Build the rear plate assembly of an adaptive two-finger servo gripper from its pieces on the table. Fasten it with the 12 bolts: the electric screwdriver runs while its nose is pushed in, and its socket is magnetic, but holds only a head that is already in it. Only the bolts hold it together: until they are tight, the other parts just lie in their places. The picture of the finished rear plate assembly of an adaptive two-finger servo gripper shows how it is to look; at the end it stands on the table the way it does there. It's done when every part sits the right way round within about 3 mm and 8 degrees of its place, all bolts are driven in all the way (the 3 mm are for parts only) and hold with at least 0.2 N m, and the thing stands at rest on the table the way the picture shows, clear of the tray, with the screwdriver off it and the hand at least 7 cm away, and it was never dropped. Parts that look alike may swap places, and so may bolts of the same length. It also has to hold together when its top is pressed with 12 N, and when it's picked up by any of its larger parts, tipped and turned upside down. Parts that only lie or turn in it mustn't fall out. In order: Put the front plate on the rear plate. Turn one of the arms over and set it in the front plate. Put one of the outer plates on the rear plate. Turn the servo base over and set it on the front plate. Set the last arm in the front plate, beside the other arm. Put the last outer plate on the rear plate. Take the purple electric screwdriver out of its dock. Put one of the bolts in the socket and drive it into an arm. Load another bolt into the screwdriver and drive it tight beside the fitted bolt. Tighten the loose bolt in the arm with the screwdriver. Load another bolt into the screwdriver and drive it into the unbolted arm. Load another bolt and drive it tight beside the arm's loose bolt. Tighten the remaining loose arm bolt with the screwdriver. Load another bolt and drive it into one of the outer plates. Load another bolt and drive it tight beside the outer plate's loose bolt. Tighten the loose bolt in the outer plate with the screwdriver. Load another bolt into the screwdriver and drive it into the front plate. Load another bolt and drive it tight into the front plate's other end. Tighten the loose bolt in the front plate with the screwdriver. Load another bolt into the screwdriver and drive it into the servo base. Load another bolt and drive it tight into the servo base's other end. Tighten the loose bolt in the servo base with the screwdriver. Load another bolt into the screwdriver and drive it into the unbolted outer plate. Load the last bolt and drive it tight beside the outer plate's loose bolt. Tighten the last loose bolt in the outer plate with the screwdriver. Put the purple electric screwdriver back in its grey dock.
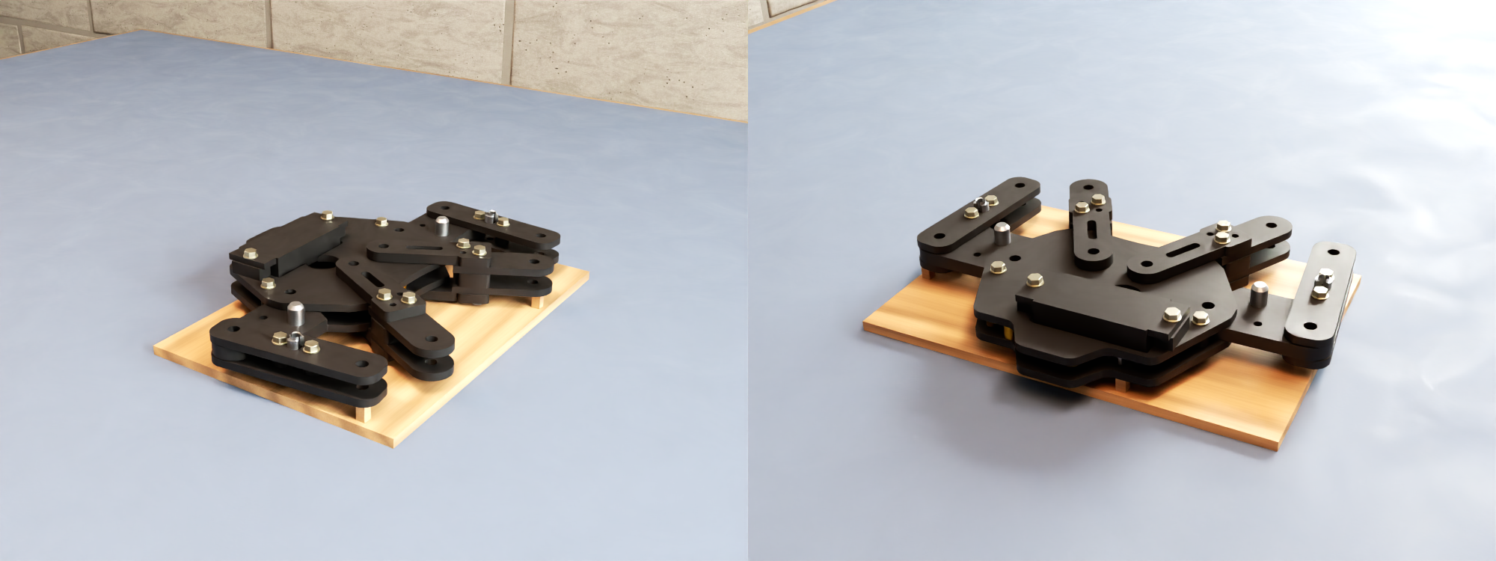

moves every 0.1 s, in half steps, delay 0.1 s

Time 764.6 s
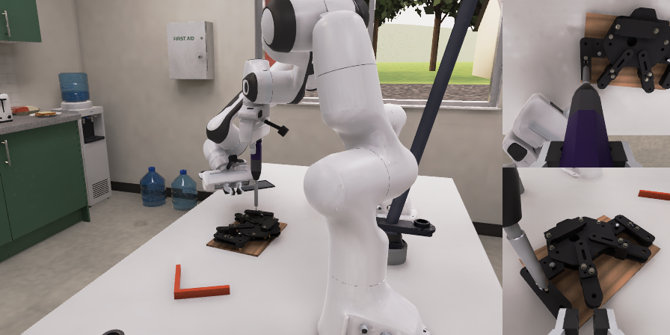C515 R485612572539542418410499457011e554509631 L501573567498600501467500406034e531481458

R499520478495480496500
R502528478495482496494
R504532478496488497500
R508530480497494499500
R507526487
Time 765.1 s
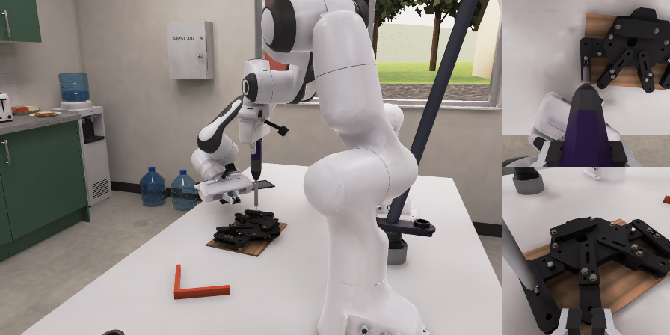C515 R485618566553538424418500443006e546519629 L502573567498600501467500406034e531481458

R506522490
R505516493
R504512495
R501506497
R500504500500500500504
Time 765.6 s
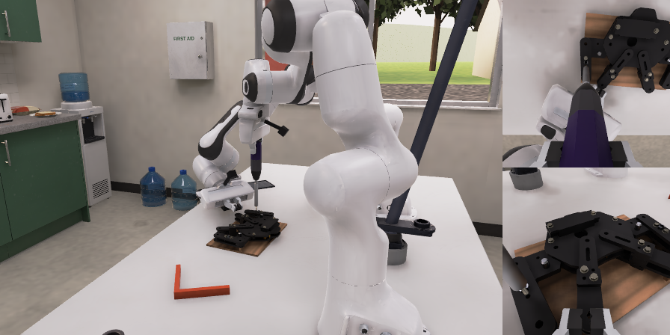C515 R486623564553537424418500443006e544522628 L501573567498600501467500406034e531481458

R500500500500500500504
R500500500500500500497
hold
hold
R500500500500500500504
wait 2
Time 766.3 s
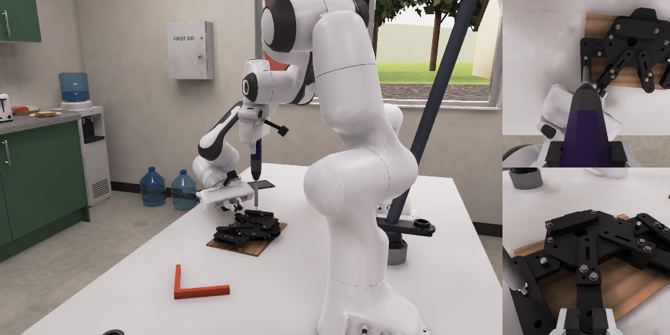C515 R486623564553537424418500443010e544523628 L501573567498600501467500406034e531481458

hold
hold
hold
hold
hold
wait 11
